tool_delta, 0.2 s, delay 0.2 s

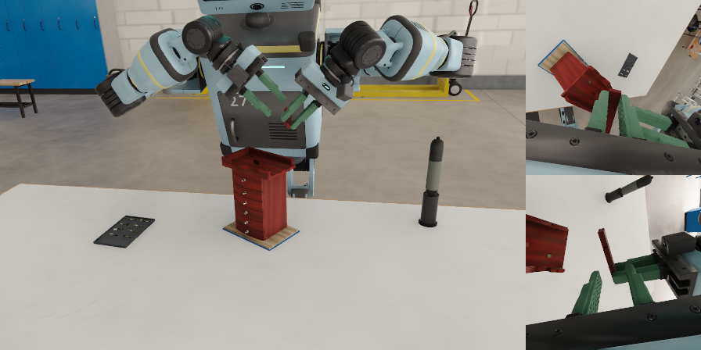R 16 217 921, 70 70 -14, 69 -71 -13, 35. L 50 246 894, -67 73 13, -74 -68 -2, 16. Base. Camera 575, -1 38 92, 100 4 0

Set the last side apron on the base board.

R500500500500500500501 L506517499497500517484 B500500500
